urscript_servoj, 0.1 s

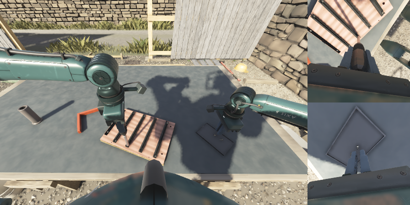R joints 68 64 -82 108 -103 82 -46, 420 -310 42, 0 0 -100, 100 1 0, 9. L joints 108 39 -103 123 101 -81 3, 356 114 175, 0 -1 -100, -98 -19 0, 30. Torso joints 337. Base. Head 0 43. Camera 112 0 510, 73 0 -68, 0 -100 0
servoj([1.1940, 1.1248, -1.4393, 1.8859, -1.7935, 1.4230, -0.8101]) # right
rq_move(235) # right
servoj([1.8788, 0.6742, -1.7939, 2.1413, 1.7633, -1.4091, 0.0492]) # left
rq_move(186) # left
set_torso([0.337])
set_base([0.000, 0.000, 0.0000])
set_head([0.0017, 0.7494])

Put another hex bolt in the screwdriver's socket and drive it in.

servoj([1.1737, 1.1293, -1.4358, 1.8890, -1.8056, 1.4110, -0.6773]) # right
rq_move(238) # right
servoj([1.8802, 0.6744, -1.7926, 2.1414, 1.7655, -1.4105, 0.0497]) # left
rq_move(255) # left
set_base([0.000, 0.000, -0.0001])
set_head([-0.0005, 0.7493])
